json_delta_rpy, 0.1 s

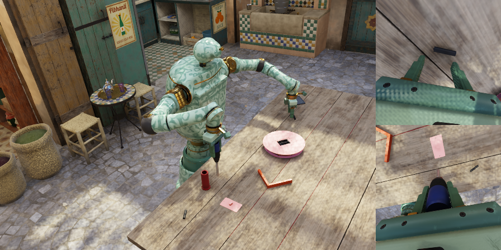R 446 -396 283, 0 0 -100, 1 -100 0, 37. L 430 456 32, 0 0 -100, 58 -81 0, 58. Base. Camera 1157 -1298 1173, -58 61 -54, 77 63 -11

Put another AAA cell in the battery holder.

{"right": {"grip": 0.19}, "left": {"position": {"x": 2.5, "y": 0.7, "z": 0.6}}}
